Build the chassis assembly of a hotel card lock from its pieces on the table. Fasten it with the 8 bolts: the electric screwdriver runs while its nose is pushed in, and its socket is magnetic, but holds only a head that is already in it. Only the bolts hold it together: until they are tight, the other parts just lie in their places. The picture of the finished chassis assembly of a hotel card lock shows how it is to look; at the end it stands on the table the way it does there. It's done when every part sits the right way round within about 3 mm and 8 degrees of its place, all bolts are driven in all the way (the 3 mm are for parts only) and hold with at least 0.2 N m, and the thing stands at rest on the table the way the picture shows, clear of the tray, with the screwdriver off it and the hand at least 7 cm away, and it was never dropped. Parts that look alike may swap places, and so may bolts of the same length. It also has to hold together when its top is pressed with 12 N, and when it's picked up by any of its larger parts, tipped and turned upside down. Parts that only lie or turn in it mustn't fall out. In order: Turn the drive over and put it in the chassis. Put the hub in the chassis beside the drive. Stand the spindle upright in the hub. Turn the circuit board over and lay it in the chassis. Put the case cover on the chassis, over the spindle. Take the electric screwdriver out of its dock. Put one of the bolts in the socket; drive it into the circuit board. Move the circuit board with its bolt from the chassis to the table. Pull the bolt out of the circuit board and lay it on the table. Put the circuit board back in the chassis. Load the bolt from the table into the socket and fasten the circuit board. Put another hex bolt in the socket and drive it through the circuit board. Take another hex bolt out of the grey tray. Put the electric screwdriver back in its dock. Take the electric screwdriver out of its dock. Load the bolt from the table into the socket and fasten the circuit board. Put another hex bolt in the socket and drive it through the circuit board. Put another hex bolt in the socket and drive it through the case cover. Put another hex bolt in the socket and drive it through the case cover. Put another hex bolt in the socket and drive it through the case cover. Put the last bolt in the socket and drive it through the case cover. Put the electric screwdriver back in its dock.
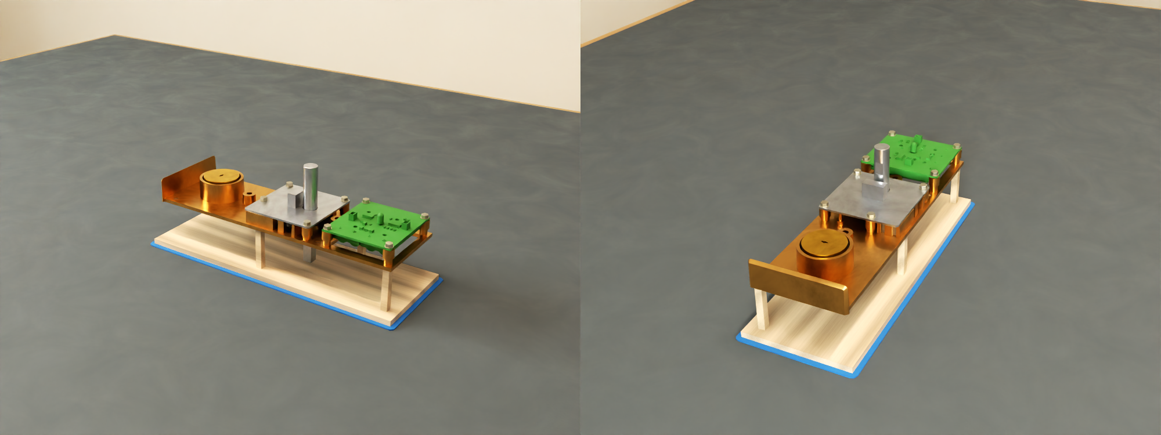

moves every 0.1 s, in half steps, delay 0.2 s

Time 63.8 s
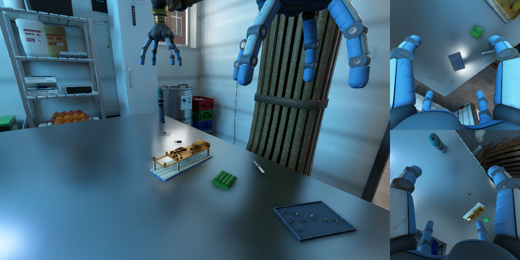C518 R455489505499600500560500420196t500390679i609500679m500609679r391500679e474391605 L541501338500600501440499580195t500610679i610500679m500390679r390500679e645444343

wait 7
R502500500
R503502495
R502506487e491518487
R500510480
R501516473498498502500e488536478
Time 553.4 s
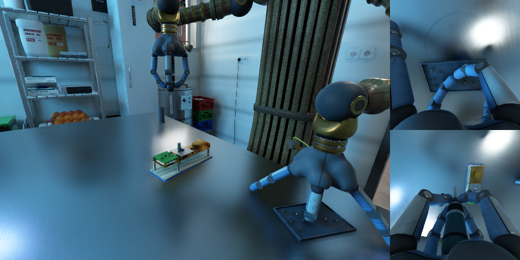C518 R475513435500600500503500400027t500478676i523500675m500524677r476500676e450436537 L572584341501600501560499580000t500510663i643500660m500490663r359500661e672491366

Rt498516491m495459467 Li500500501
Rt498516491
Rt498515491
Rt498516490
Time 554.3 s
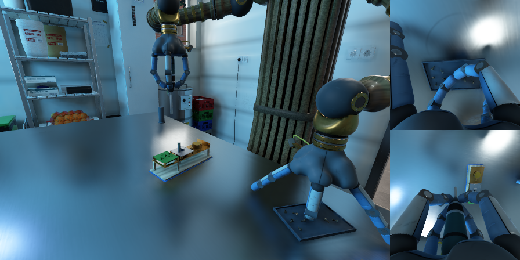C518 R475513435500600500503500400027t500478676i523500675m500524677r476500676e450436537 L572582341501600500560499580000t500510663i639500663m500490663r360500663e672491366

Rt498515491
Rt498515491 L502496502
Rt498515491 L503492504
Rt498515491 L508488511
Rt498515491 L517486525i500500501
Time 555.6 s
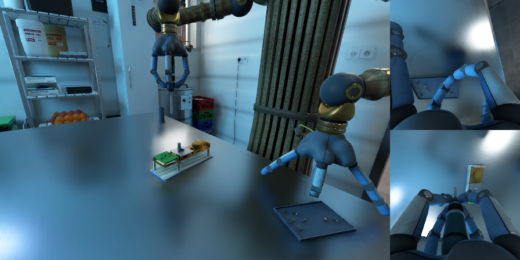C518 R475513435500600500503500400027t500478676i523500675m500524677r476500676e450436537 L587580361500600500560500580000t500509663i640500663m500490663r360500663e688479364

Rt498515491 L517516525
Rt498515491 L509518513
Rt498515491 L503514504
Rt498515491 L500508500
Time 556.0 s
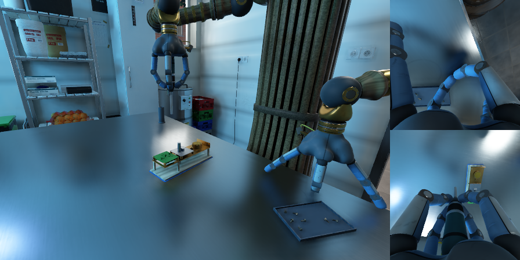C518 R475513435500600500503500400027t500478676i523500675m500524677r476500676e450436537 L591583367500600500560500580000t500509663i640500663m500490663r360500663e690477364

Rt498515491 L500504500
Rt498515491
Rt498515491 Lt500499499m500501499
Rt498515491 Lt500500499m500501500
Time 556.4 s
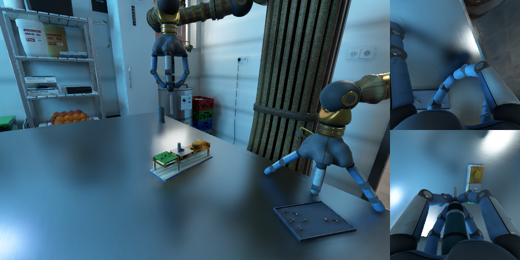C518 R475513435500600500503500400027t500478676i523500675m500524677r476500676e450436537 L591584366500600500560499580000t500509663i640500663m500490663r360500663e690478364

Rt498515491 Lt500501500m500499500
Rt498515491 Lt500502500m500498500
Rt498515491 Lt500503500m500497500
Rt498515491 Lt500504500i502500498m500496500r498500498
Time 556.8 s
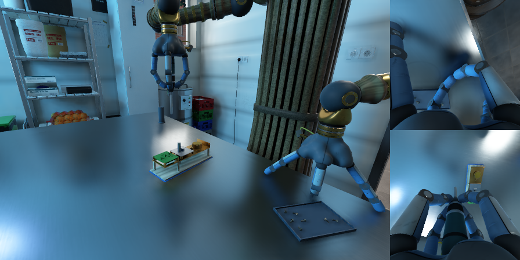C518 R475513435500600500503500400027t500478676i523500675m500524677r476500676e450436537 L591584366500600500560499580001t500510663i640500663m500489663r360500663e690478364

Rt498515491 Li504500496r496500497
Rt498515491 Li505500496m500499500r495500496
Rt498515491 Li504500496
Rt498515491 L502496502r498500498
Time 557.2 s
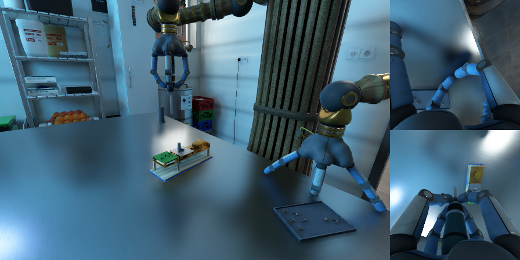C518 R475513435500600500503500400027t500478676i523500675m500524677r476500676e450436537 L591584366501600500560499580009t500514663i643500660m500486663r356500659e690477364

Rt498515491 L504492499e496492489
Rt498515491 L507490497e494482481
Rt498515491 L509492496i503500497r497500497e495476476
Rt498515491 L511494494i503500498e495474476
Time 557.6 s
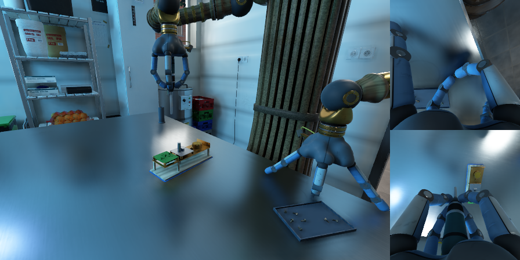C518 R475513435500600500503500400027t500478676i523500675m500524677r476500676e450436537 L592583366501600500560499580009t500514663i640500663m500486663r357500660e690475362

Rt498515491 L511496494500500500500
Rt498515491 L509496496i505500496e498488490
Rt498515491 L508498498i505500496
Rt498515491
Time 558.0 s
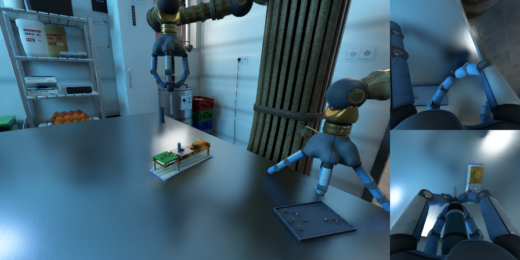C518 R475513435500600500503500400027t500478676i523500675m500524677r476500676e450436537 L594583364501600500560499580009t500514663i643500661m500486663r357500660e690471359

Rt498515491
Rt498515491
Rt498515491
Rt498515491
Rt498515491
Rt498515491
Rt498515491
Rt498515491
Rt498515491
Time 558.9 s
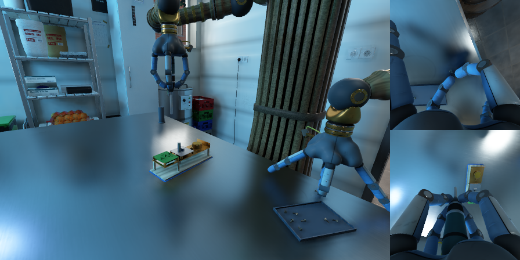C518 R475513435500600500503500400027t500478676i523500675m500524677r476500676e450436537 L595583364501600500560499580009t500514663i646500657m500486663r357500660e691470359

Rt498515491
Rt498515491
Rt498515491
Rt498515491
Rt498515491
Rt498515491
Rt498515491
Rt498515491
Rt498515491
Rt498515491
Rt498515491
Rt498515491
Rt498515491
Rt498515491
Rt498515491
Rt498515491
Rt498515491
Rt498515491
Rt498515491
Rt498515491
Rt498515491
Rt498515491
Rt498515491
Rt498515491
Rt498515491
Rt498515491
Rt498515491
Rt498515491
Rt498515491r539508471
Rt498515491
Rt498515491
Rt498515491
Rt498515491
Rt498515491 L500498502500502500500
Rt498515491 L500498502500510500500
Rt498515491i478504487 L498496500500518500500
Rt498515491 L498496498500524500500
Rt498515491 L498496498498528500500
Rt498515491 L498498498498526500500
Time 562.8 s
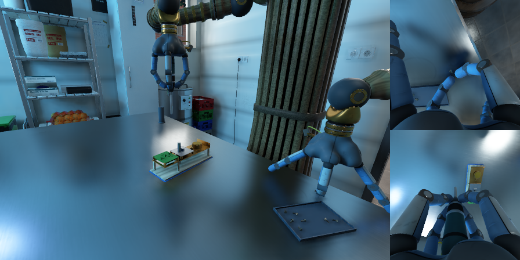C518 R475513435500600500503500400027t500478676i523501675m500524677r476500676e450436537 L594582364501600501567499574009t500514663i646500657m500486663r357500660e689468356

Rt498515491 L498500500500518500500
Rt498515491 L500506500500508500500
Rt498515491 L500508502
Rt498515491 L500510502500500500500
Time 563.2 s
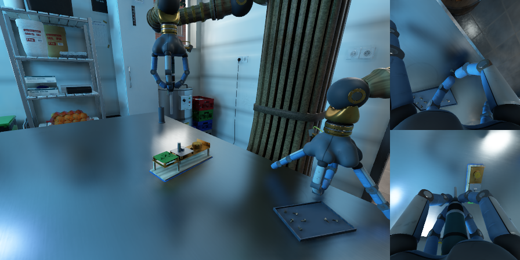C518 R475513435500600500503500400027t500478676i523501675m500524677r476500676e450436537 L594583363501600500578499562009t500514663i646500657m500486663r357500660e686465352

Rt498515491 L500508502
Rt498515491 L500506502
Rt498515491 L500504502
Rt498515491
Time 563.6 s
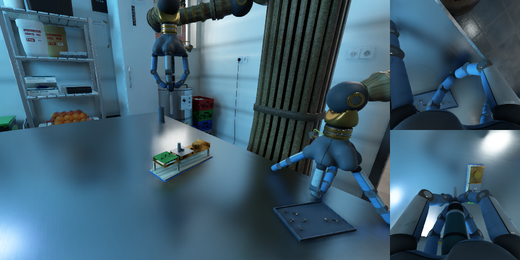C518 R475513435500600500503500400027t500478676i523501675m500524677r476500676e450436537 L594585363501600500579499562008t500514663i646500657m500486663r357500660e686466353

Rt498515491 Lm500499500
Rt498515491i478503487
Rt498515491 Lt500501500
Rt498515491
Rt498515491 Lt500501501
Rt498515491 Lm501499501
Rt498515491
Rt498515491
Rt498515491r539509471
Rt498515491
Rt498515491 Lt500501502
Rt498515491 Lm501499502
Rt498515491 Lt500502502
Rt498515491
Rt498515491 Lt500497501m500503501r497500497
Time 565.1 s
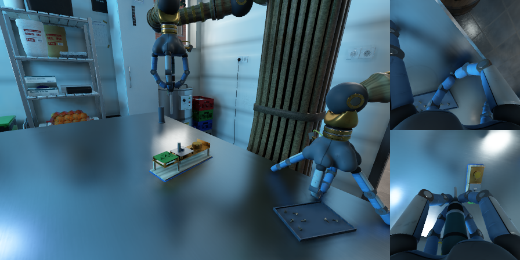C518 R475513435500600500503500400027t500478676i523501675m500525677r476500676e450436537 L593585363501600500579499562008t500514663i646500657m500486663r357500660e686466353

Rt498515491 L503502504t500495500m500505500
Rt498515491 Lt500495500m500505500
Rt498515491 Lt500495500m500505500r497500497
Rt498515491 Lt500499499i499500501m500502499
Rt498515491 Lt500497498i496500504m500505497r500500499
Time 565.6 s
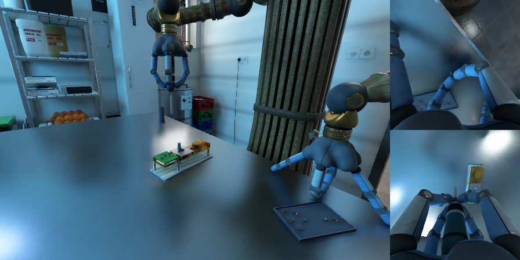C518 R475513435500600500503500400027t500478676i523501675m500525677r476500676e450436537 L594585363501600500579499562000t500508663i646500657m500491663r357500661e686466353

Rt498515491 L500502502t500496497i493500506m500507495r505500504
Rt498515491 L500496502i492500507m500506496r507500506
Rt498515491 L501492504i490500508r507500505
Rt498515491 L499492504i491500506r507500505
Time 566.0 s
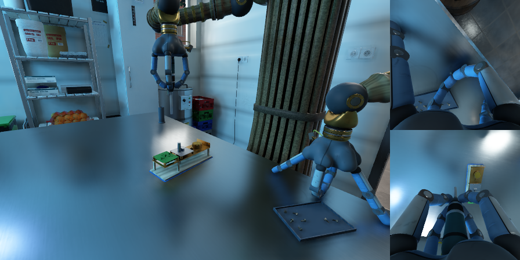C518 R475513435500600500503500400027t500478676i523501675m500525677r476500676e450436537 L593585363501600500579499562000t500507662i639500663m500492662r363500665e686466353

Rt498515491 L499492504i493500505
Rt498515491 L497494507i495500504r507500505
Rt498515491i478504487 L497494507i493500505
Rt498515491 L495496507i496500502r503500502
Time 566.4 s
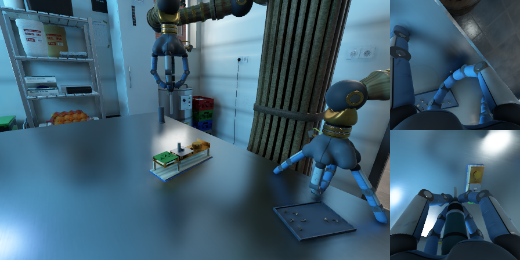C518 R475513435500600500503500400027t500478676i523501675m500525677r476500676e450436537 L593584364501600500579499562000t500507662i632500669m500492662r369500670e686466353

Rt498515491 L495496507i499500501r501500500
Rt498515491
Rt498515491 L501500504
Rt498515491
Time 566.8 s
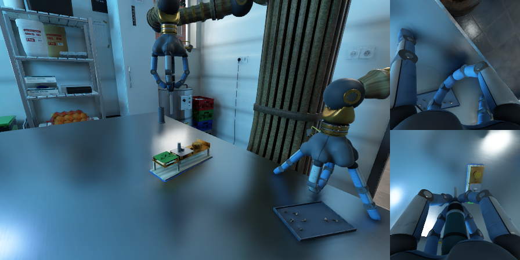C518 R475513435500600500503500400027t500478676i523501675m500525677r476500676e450436537 L592583365501600500579499562000t500507662i627500673m500492662r374500673e685466352

Rt498515491 Lt500497498r496500497
Rt498515491 Lt500500499i504500497m500502498r494500496
Rt498515491 Lt500504500i512500491m500497500r480500485
Rt498515491 Lt500507501i517500487m500493501r485500489
Rt498515491 Li517500487r484500487
Rt498515491
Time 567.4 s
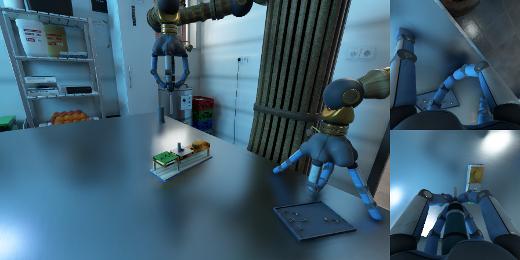C518 R475513435500600500503500400027t500478676i523501675m500525677r476500676e450436537 L592583365501600500579499562002t500511662i634500668m500490662r363500665e685466353

Rt498515491 Lt500501500r491500492
Rt498515491 Li503500497r495500496
Rt498515491 Lr495500496
Rt498515491 L502496500i501500499
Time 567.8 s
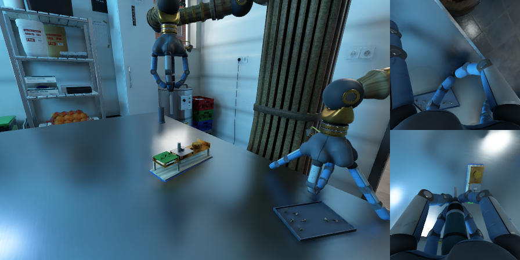C518 R475513435500600500503500400027t500478676i523501675m500525677r476500676e450436537 L592583365501600500579499562010t500515663i645500659m500485663r357500660e685466353

Rt498515491 L506492497
Rt498515491 L507490495
Rt498515491 L505492495
Rt498515491
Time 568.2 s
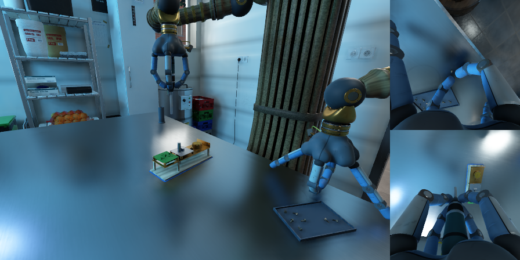C518 R475513435500600500503500400027t500478676i523501675m500525677r476500676e450436537 L593582364501600500579499562010t500515663i646500657m500485663r355500659e686465352

Rt498515491
Rt498515491
Rt498515491
Rt498515491r538508471
Rt498515491
Rt498515491r539508471
Rt498515491
Rt498515491
Rt498515491
Rt498515491
Rt498515491
Rt498515491
Rt498515491
Rt498515491
Rt498515491
Rt498515491
Rt498515491
Rt498515491
Rt498515491
Rt498515491
Rt498515491
Rt498515491
Rt498515491
Rt498515491
Rt498515491
Rt498515491
Rt498515491
Rt498515491
Rt498515491
Rt498515492r538508472
Rt498515492 L499498506t500502500m500498500
Rt498515491r539508471 L496498511
Rt498515491 L492498514
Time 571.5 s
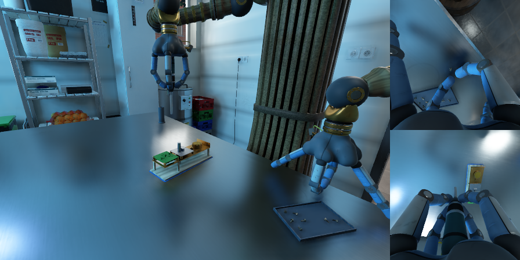C518 R475513435500600500503500400027t500478676i523501675m500525677r476500676e450436537 L593582364501600500579499562010t500515663i646500657m500485663r355500659e686465352

Rt498515491 L489500516
Rt498515491r538508472 L491506514
Rt498515491 L496510509
Rt498515491r539508471 L501512504
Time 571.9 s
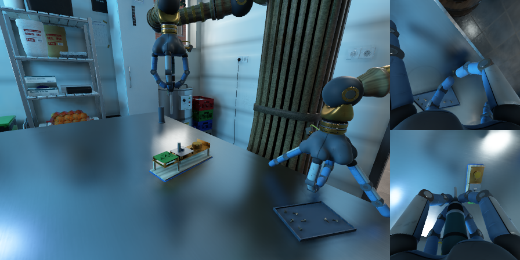C518 R475513435500600500503500400027t500478676i523501675m500525677r476500676e450436537 L591582367501600500579499562013t500517663i646500657m500484663r355500659e685467353

Rt498515491 L501510504
Rt498515491
Rt498515491r538508472
Rt498515491
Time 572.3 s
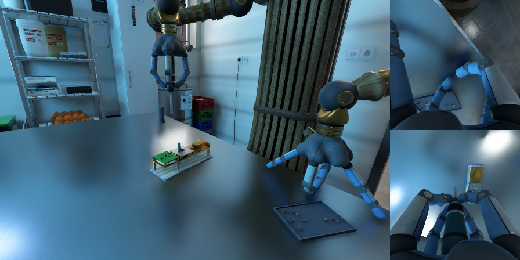C518 R475513435500600500503500400027t500478676i523501675m500525677r476500676e450436537 L591585367501600500579499562014t500517663i646500657m500483663r355500659e684469353

Rt498515491r539508471
Rt498515491
Rt498515491
Rt498515491r538508472
Rt498515491
Rt498515491
Rt498515491r539508471
Rt498515491
Rt498515491
Rt498515491r538508472
Rt498515491
Rt498515491
Rt497515491r539508471
Rt497515491
Rt497515491
Rt497515491r538508472
Rt497515491
Rt497515491
Rt497515491 Lt500498500m500502500
Rt497515491 Lt500495500m500505500
Rt497515491 Lt500495500m500505500
Rt497515491i479503488 Lt500495500m500506500
Rt497515491 Lt500495500m500506500
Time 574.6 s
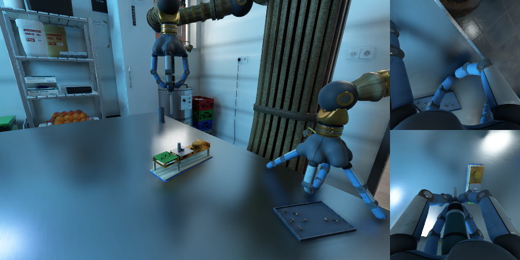C518 R475513435500600500503500400027t500478676i523501675m500525677r476500676e450436537 L591585367501600500579499562006t500512663i646500657m500487663r355500659e684469353

Rt497515491 Lt500495500m500506500
Rt497515491r539508471 Lt500499498i498500501m500503497r499500499
Rt497515491 Li495500504r502500501
Rt497515491 Lt500499497i493500506r503500502
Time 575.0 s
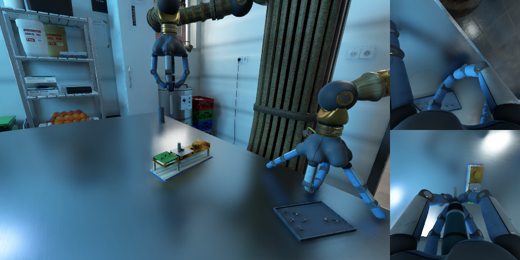C518 R475513435500600500503500400027t500478676i523501675m500524677r476500676e450436537 L591584367501600500579499562000t500509664i645500658m500491665r356500659e684468353

Rt497515491r538508472 Lt500497499m500503499r502500502
Rt497515491 Li494500505r499500499
Rt497515491 Li495500503r498500498
Rt497515491 Lm500503497
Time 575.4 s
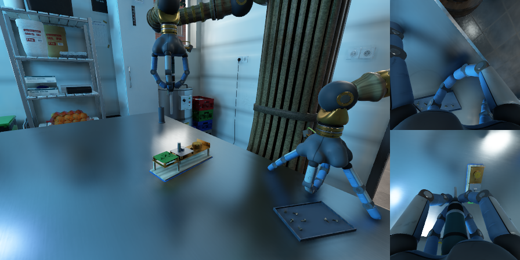C518 R475513435500600500503500400027t500478676i523501675m500524677r476500676e450436537 L591585367501600500579499562000t500509663i638500664m500491664r362500665e684469353

Rt497515491 Li498500501
Rt497515491
Rt497515491 Lr496500497
Rt497515491 Lm500503498
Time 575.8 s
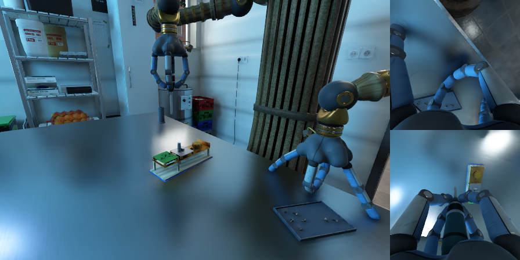C518 R475513435500600500503500400027t500478676i523501675m500524677r476500676e450436537 L591585367501600500579499562000t500509663i636500665m500491663r365500666e684469353

Rt497515491 Lt500498498
Rt497515491
Rt497515491 Li499500501
Rt497515491
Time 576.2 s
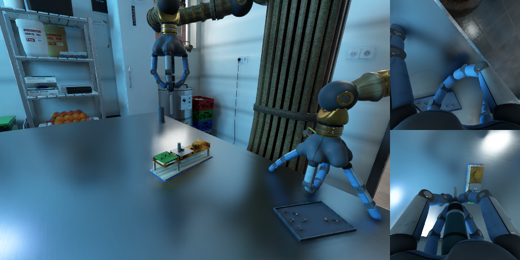C518 R475513435500600500503500400027t500478676i523501675m500524677r476500676e450436537 L591585367501600500579499562000t500509663i635500666m500491663r361500664e684468353

Rt497515491
Rt497515491 Lt500499499m500501499
Rt497515491 Lt500501500i500500499m500499500
Rt497515491 Li500500499
Rt497515491 Lt500502500i500500499m500498500
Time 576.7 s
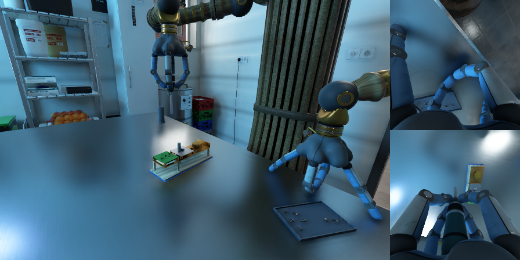C518 R475513435500600500503500400027t500478676i523501675m500524677r476500676e450436537 L591585367501600500579499562000t500509663i635500666m500491663r361500664e684468353

Rt497515491 Lt500503500i500500501m500497500
Rt497515491 Lt500504500i500500501m500495500
Rt497515491 Lt500509500i505500497m500491500r497500497
Rt497515491 Li506500495r495500496
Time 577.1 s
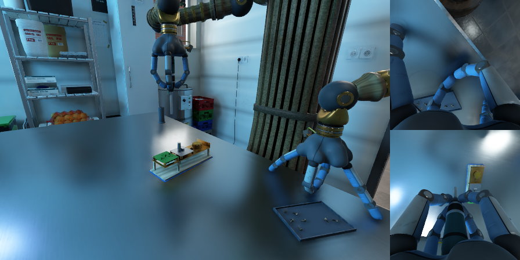C518 R475513435500600500503500400027t500478676i523501675m500524677r476500676e450436537 L591585367501600500579499562005t500512663i636500665m500488663r361500664e684469353

Rt497515491 Li509500493
Rt497515491 Li506500495
Rt497515491 Lr495500496
Rt497515491 Li501500499
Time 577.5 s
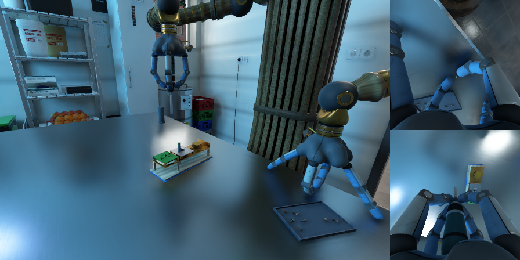C518 R475513435500600500503500400027t500478676i523501675m500524677r476500676e450436537 L591585367501600500579499562020t500520663i645500659m500480663r358500661e684469353

Rt497515491
Rt497515491
Rt497515491
Rt497515491i479504488
Rt497515491
Rt497515491
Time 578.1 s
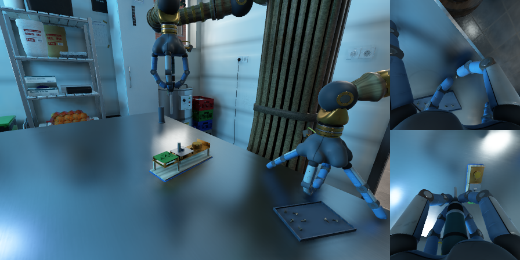C518 R475513435500600500503500400027t500478676i523501675m500525677r476500676e450436537 L591585367501600500579499562020t500520663i646500657m500480663r354500658e684469353

Rt497515491
Rt497515491
Rt497515491
Rt497515491
Rt497515491
Rt497515491
Rt497515491
Rt497515491
Rt497515491
Rt497515491
Rt497515491
Rt497515491
Rt497515491
Rt497515491
Rt497515491
Rt497515491
Rt497515491
Rt497515491
Rt497515491
Rt497515491
Rt497515491
Rt497515491
Rt497515491
Rt497515490 Lt500497500m500503500
Rt497515490 L502500500t500497498i499500501m500505497r501500501
Rt497515491 L504500499t500493495i493500506m500511492r505500504
Rt497515491 L504498499t500490493m500516489r507500506
Rt497515491 L504498499t500493495i492500506m500510493r508500506
Rt497515491m495458466 Lt500504504i505500496m500493506r495500496
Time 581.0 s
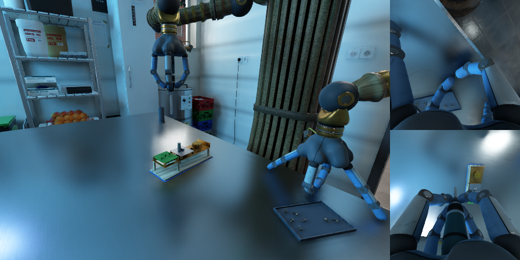C518 R475513435500600500503500400027t500478676i523501675m500524677r476500676e450436537 L591585367501600500579499562002t500512658i641500662m500491656r359500661e684468353

Rt497515491 Lt500507506m500489509
Rt497515491m495459467
Rt497515491 Lt500502502m500496503
Rt497515491i479503488 Lm500499500
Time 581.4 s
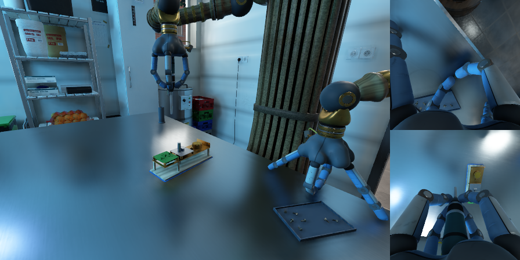C518 R475513435500600500503500400027t500478676i523501675m500524677r476500676e450436537 L592585366501600500579499562014t500517663i646500658m500484663r354500658e685468353

Rt497515491m495458466
Rt497515491
Rt497515491
Rt497515491m495459467 L500498502
Rt497515491
Rt497515491
Rt497515491m495458466
Rt497515491
Rt497515491
Rt497515491m495459467
Rt497515491
Rt497515491m495458466
Rt497515491
Rt497515491
Rt497515491m495459467
Rt497515491
Rt497515491m495458466 Lt500495499m500505500
Rt497515491 Lt500494499
Rt497515491 Lt500494500m500505500
Rt497515491m495459467 Lt500495500m500505500
Rt497515491 Lt500495500m500505500
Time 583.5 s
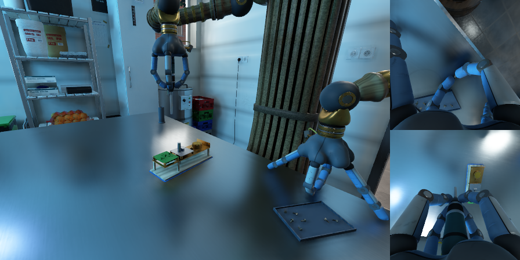C518 R475513435500600500503500400027t500478676i523500675m500524677r476500676e450436537 L591585366501600500579499562006t500512663i646500658m500487663r354500658e685468353

Rt497515491m495458466 Lt500496500m500506500
Rt497515491 Lt500499498i499500501m500503497r501500500
Rt497515491 Li497500503r503500502
Rt497515491 Li496500504r503500503
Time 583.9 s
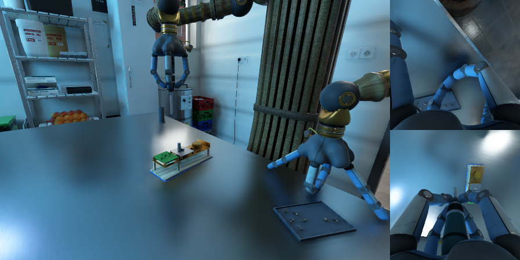C518 R475513435500600500503500400027t500478676i523500675m500524677r476500676e450436537 L591585366501600500579499562000t500509664i646500658m500490665r355500658e685468353

Rt497515491 Li496500504r501500501
Rt497515491 Li496500503
Rt497515491 Lr499500499
Rt497515491 Li498500501m500502499
